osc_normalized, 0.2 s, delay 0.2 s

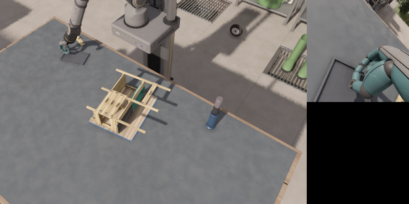R 411 -261 16, 9 10 -99, 10 -99 -9, 0, tips 15 34 89, 16 45 91, 5 37 55. Base. Camera 1042 854 1138, -48 -35 -81, -60 80 1

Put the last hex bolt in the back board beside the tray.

[-0.038, -0.048, 0.001, 0.105, 0.003, 0.168, 1.00, 0.000, 0.000, 0.000, 0.000, 0.000, 0.000, 0.000, 0.000, 0.000, 0.000, 0.000, 0.000]
